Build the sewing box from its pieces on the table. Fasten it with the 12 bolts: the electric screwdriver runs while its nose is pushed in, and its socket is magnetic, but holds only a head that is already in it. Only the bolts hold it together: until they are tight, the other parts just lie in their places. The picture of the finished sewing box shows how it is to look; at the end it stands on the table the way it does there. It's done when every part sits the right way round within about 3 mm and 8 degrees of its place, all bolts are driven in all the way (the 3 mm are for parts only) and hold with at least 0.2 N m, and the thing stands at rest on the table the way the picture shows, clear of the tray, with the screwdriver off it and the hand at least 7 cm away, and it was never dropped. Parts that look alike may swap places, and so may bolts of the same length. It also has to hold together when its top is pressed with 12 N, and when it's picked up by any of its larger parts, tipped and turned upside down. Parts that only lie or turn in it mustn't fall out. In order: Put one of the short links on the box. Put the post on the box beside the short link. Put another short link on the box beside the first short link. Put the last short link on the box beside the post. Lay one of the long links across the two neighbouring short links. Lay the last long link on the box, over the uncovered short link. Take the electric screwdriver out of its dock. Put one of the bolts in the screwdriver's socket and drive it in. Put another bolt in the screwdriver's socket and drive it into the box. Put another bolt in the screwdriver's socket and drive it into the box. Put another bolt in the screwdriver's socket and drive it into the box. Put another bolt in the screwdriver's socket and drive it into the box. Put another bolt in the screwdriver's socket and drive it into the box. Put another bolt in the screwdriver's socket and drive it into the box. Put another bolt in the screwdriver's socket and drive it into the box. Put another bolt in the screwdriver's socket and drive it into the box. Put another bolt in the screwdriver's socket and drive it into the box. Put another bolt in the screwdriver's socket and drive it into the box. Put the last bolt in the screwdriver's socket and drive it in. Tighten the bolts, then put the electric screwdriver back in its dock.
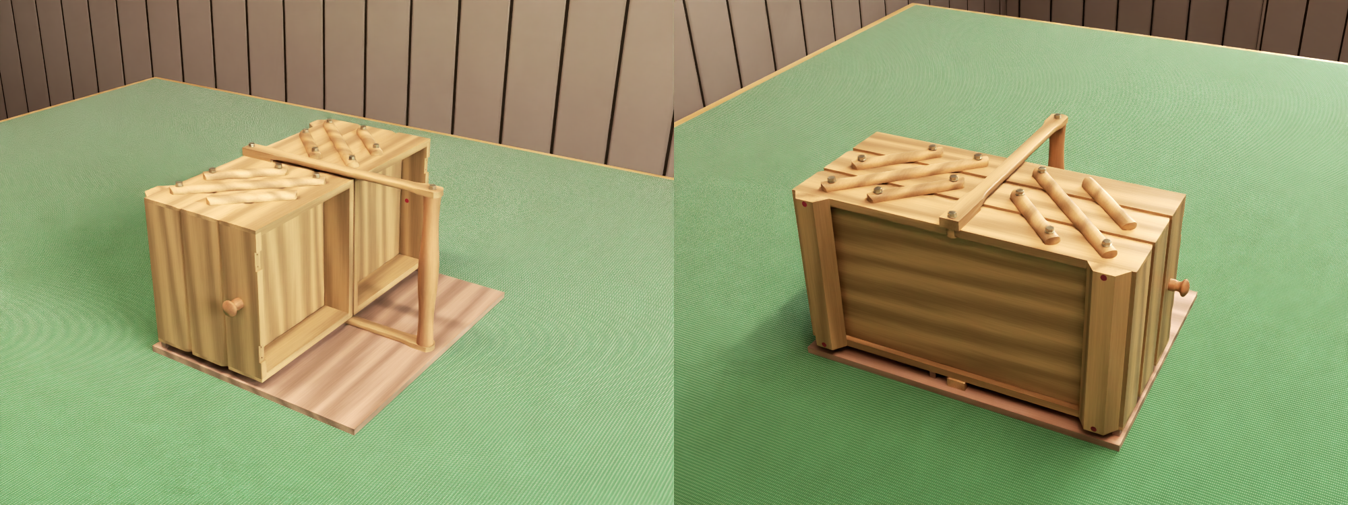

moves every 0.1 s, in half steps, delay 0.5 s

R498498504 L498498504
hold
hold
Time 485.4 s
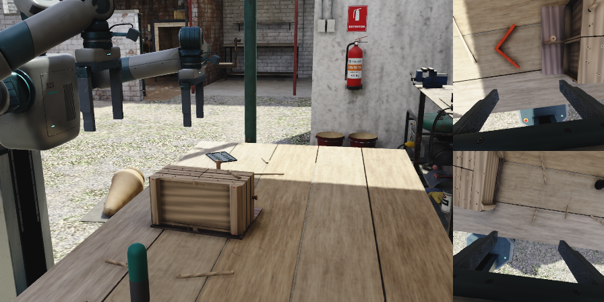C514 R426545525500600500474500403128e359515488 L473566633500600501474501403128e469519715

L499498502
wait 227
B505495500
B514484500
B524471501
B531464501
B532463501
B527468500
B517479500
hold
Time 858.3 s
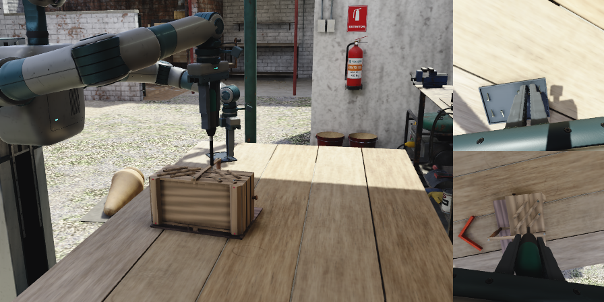C514 R487558569500600500443500418033e430506507 L506628742499600500534501406007e430539774

hold
hold
hold
hold
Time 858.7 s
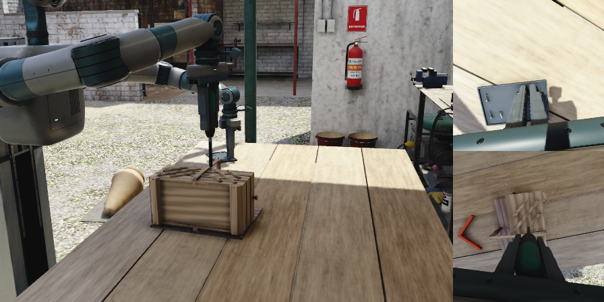C514 R487559570500600500443500418033e430506507 L506630742500600501536501407007e431540774

hold
hold
hold
hold
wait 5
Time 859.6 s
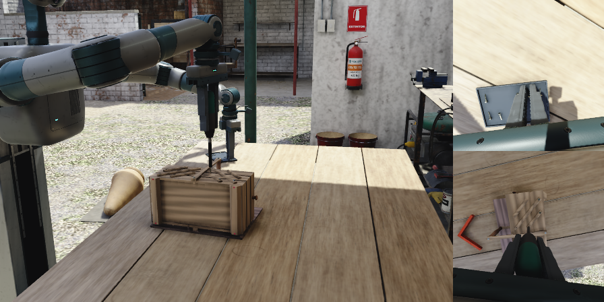C514 R486559570500600500443500418033e430506507 L506630742500600501536501407007e431540774

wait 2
R496500498
R496504498
R497508496
R499506497
R496504498
R496504500
R496504498
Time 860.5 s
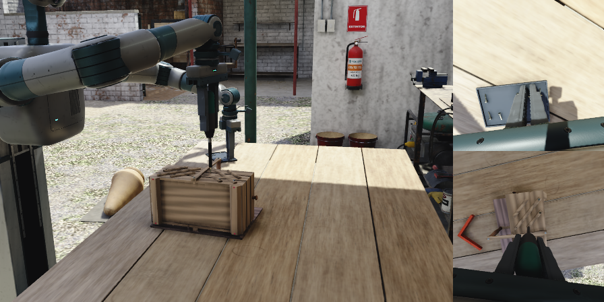C514 R486560570500600500443500418033e430507507 L506630742500600501536501407007e431540774

R496504498
R497504496
R496504498
R496504498
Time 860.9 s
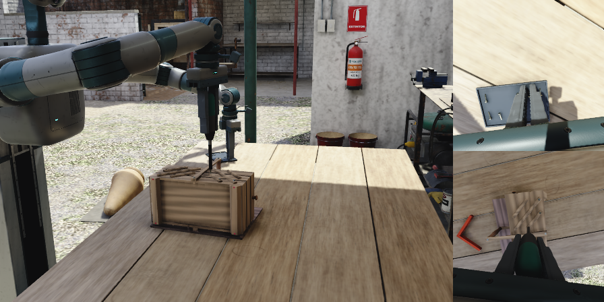C514 R486561570500600500443500418033e430508507 L506630742500600501536501407007e431540774

R498504499
hold
hold
hold
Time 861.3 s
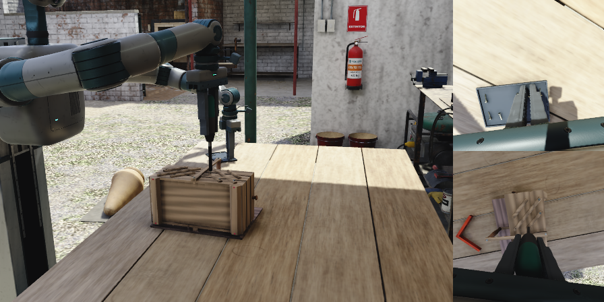C514 R486562570500600500443500418033e430508507 L506630742500600501536501407007e431540774

R496502498
hold
hold
Re509530504
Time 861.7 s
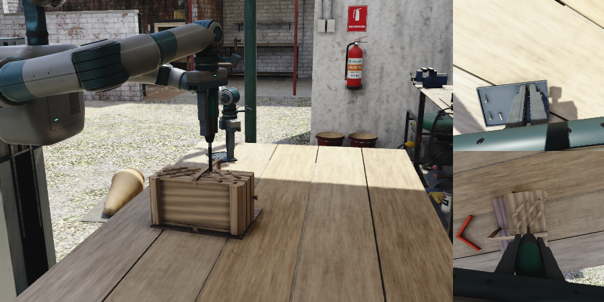C514 R486562570500600500443500418033e430508507 L506630742500600501536501407007e431540774

hold
hold
hold
hold
hold
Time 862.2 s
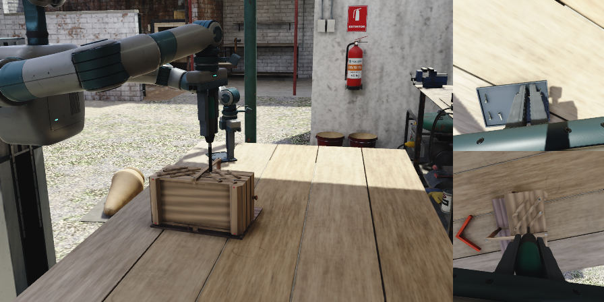C514 R486562570501600500443501418033e430509507 L506630742500600501536501407007e431540774

hold
hold
hold
hold
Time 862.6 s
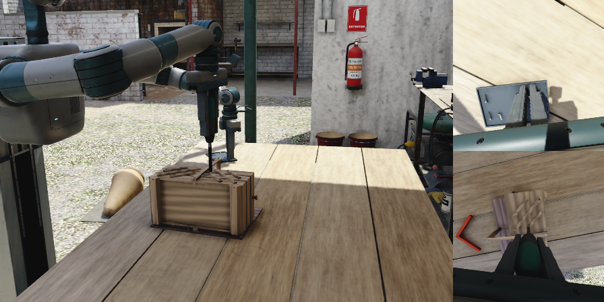C514 R486562570501600500443501418033e431512507 L506630742500600501536501407007e431539774

hold
R498504499
R498506499
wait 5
R496504498
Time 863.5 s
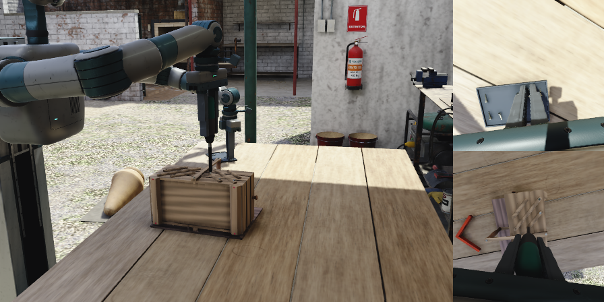C514 R486563570501600500443500418033e431512507 L506630742500600501536501407007e431539774

hold
hold
R497506496
hold
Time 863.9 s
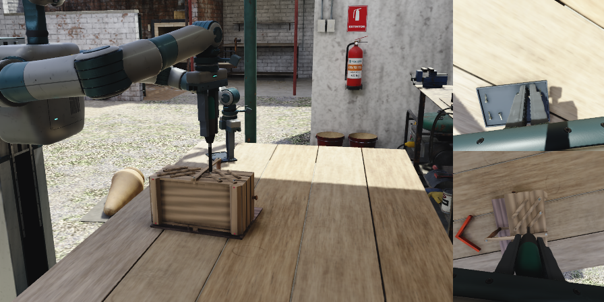C514 R486563570500600500443500418033e431512507 L506630742500600501536501407007e431539774

hold
R498506499
hold
hold
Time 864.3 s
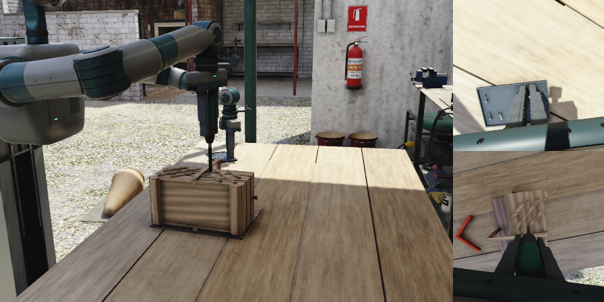C514 R486563570501600500443500418033e431512507 L506630742500600501536501407007e431539774

hold
R496506498
hold
hold
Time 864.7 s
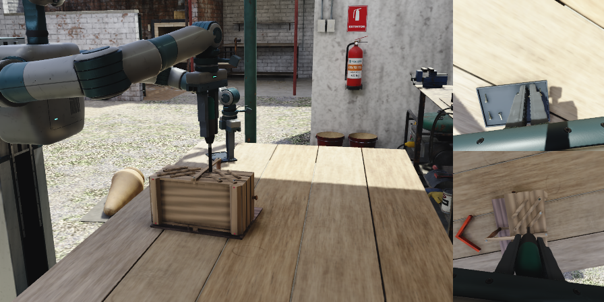C514 R486563570501600500443500418033e431512507 L506630742500600501536501407007e431539774

hold
R499506497
hold
hold
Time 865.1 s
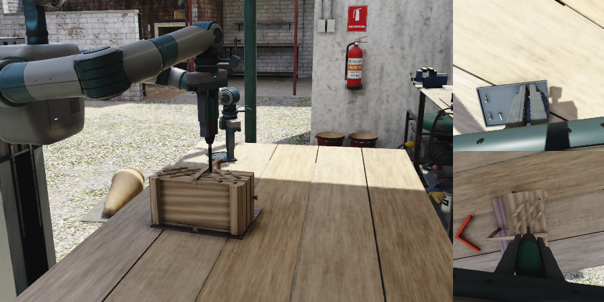C514 R486563570501600500443500418033e431512507 L506630742500600501536501407007e431539774

R496506498
hold
R496508498
hold
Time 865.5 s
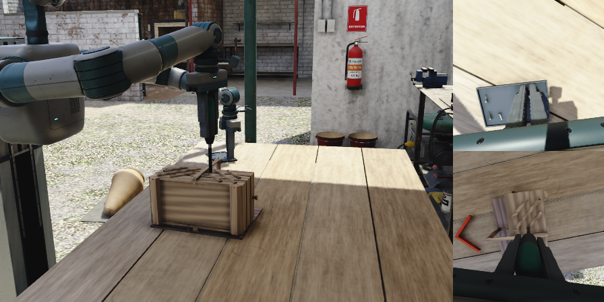C514 R486563570500600500443500418033e431513507 L506630742500600501536501407007e431539774

hold
hold
L499500497500500500493
hold
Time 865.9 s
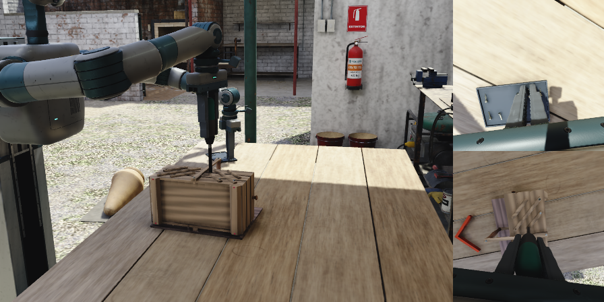C514 R486564570501600500443500418033e431513507 L506630742500600501536501407007e431539774

hold
hold
R498508499
hold
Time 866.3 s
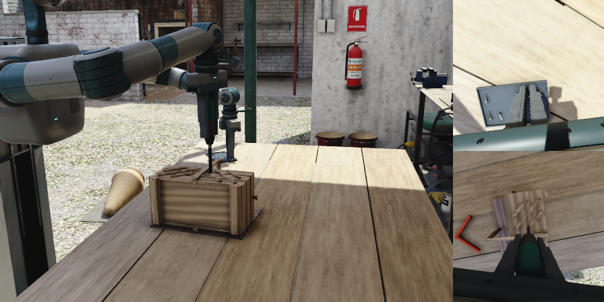C514 R486564570501600500443500418033e431513507 L506630742500600501536501407001e431539774

hold
hold
hold
hold
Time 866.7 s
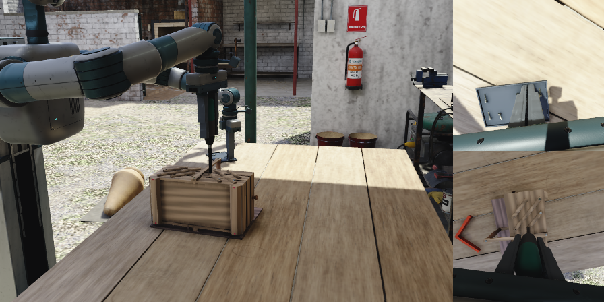C514 R486564570501600500443500418033e431513507 L506630742500600501536501407002e431540774

hold
R497508496
hold
hold
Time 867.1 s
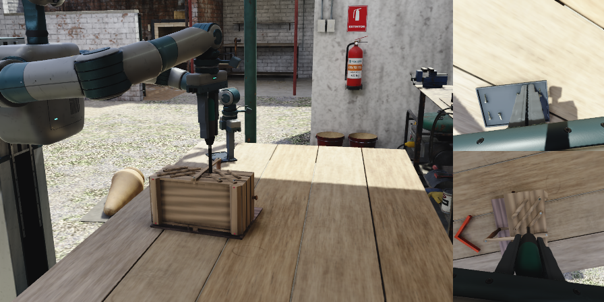C514 R486564570501600500443500418033e431513507 L506630742500600501536501407002e431540774

hold
R498506499
hold
R498508499
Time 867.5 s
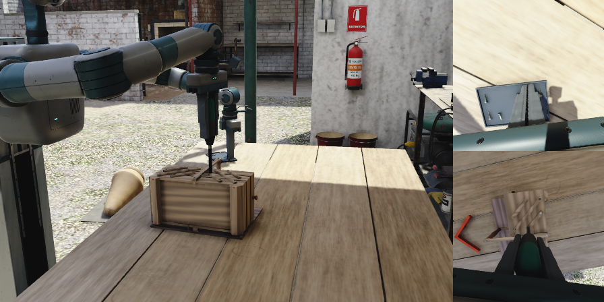C514 R486564570501600500443501418033e431513507 L506630742500600500536501407002e431540774

hold
hold
L496484498
L497458496498498499500
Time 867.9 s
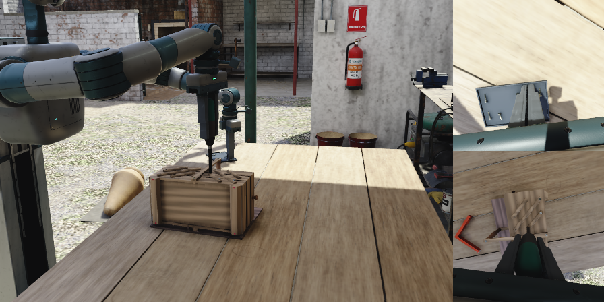C514 R486564570501600500443500418033e431513507 L506630742500600501536501407002e431540774

L495424482493496501500
L493398459487492505500
L487394427476484508500
L484408396464476514500
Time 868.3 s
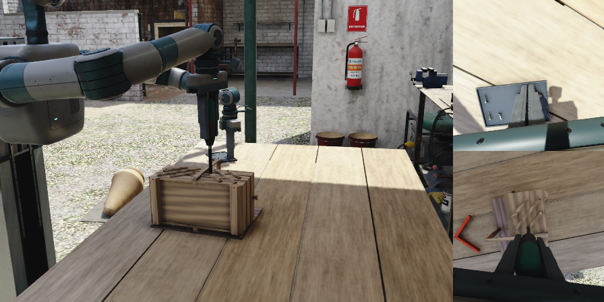C514 R486565570500600500443500418033e431513507 L506630742500600501536501407002e431539774

L478430371455470518500
L477450355449468522500e522504486
R496508498 L476462348448466526500
L478468345446466529500
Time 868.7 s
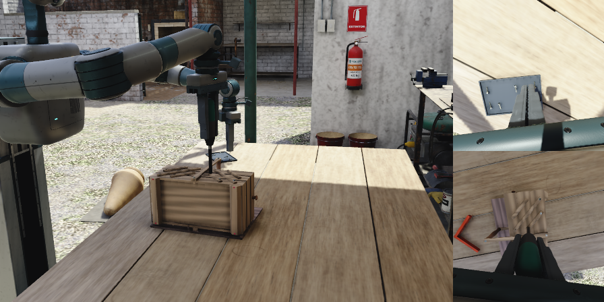C514 R486565570501600500443500418033e431513507 L506617737498600494540496409002e430536775

L476468344445468531500
L475468346446468534500
L474466347447470536500
L474464347449472537500e524532478
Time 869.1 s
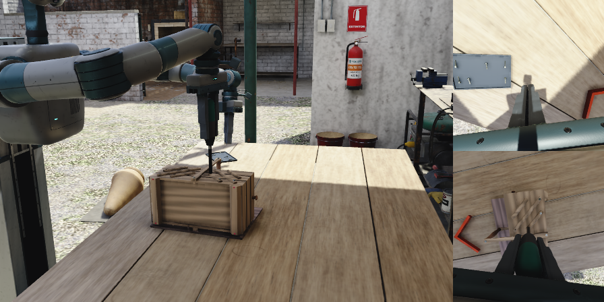C514 R486565570500600500443500418033e431513507 L502607712490593465559477422002e432536774

L475464350449474540500
L475462350449476542500
L475462350450478544500
L475460350450480544500
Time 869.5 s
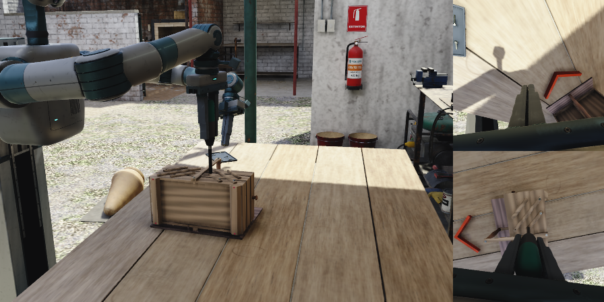C514 R486565570501600500443500418033e431513507 L498603691483579441574470439002e435540771

L475460350450482547500e532564453
L476462353452484548500
L477464355455488547500
L479466361458492544500
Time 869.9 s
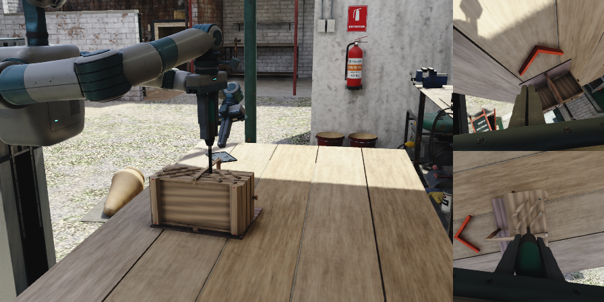C514 R486565570501600500443500418033e431514507 L495597667477555420587475458002e439546767

L478474376466494533500
L479482396479496521500e525550448
L483490430488498510500
hold
